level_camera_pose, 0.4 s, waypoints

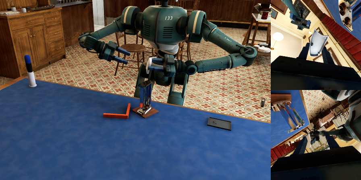R -41 388 1176, 93 38 -1, 16 -36 92, 62. L 80 386 1078, -99 -11 -8, 1 51 -86, 42. Base. Camera 670, 1 44 90, 100 -1 0
R490597544593538499516464592062 L520597520401489492501551414042 B500500500

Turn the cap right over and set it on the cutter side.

R494598544594534500514462591062 L514597537405469499485547413032
